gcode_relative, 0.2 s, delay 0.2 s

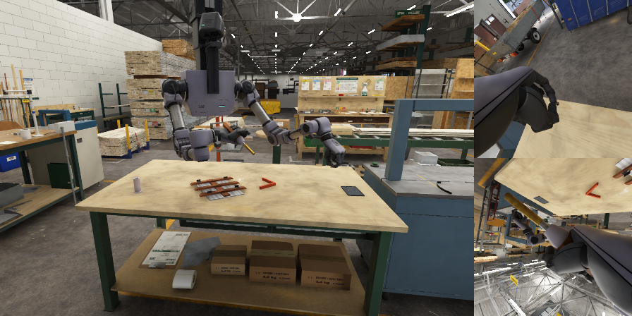R 523 27 1222, 17 80 58, -45 58 -68, 0, tips 35 62 104, 21 37 69, 5 36 69, -11 31 65, -25 29 62. L 604 447 1010, 0 0 -100, -98 -20 0, 0, tips 16 -41 108, 21 -53 109, 5 -44 64, -12 -42 57, -28 -40 52. Base. Camera 1561 -439 1384, -90 36 -26, 37 93 0

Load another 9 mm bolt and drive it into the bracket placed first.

T1 M100 (index) 0.0 1.0 0.0
M100 (base) -49.5 9.3 0.0
